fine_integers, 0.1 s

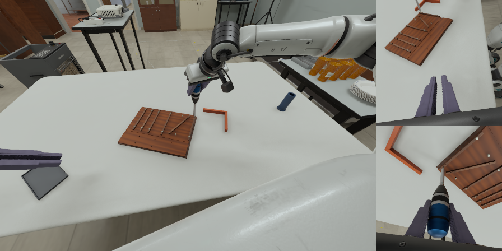R 563 -207 175, 54 4 -84, -7 100 0, 38. L 433 295 134, 11 -66 -74, -99 -7 -8, 12. Base. Head -20 50. Camera 142 -26 492, 60 -22 -77, -34 -94 0
56308,-20670,17549,-878,25689,299,3751,43279,29539,13422,18635,-17901,7997,1169,0,0,0,-3480,8742

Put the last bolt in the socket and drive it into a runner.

56225,-20720,17350,-903,25709,255,2744,43283,29529,13425,18636,-17901,7994,1169,2,5,0,-3478,8744
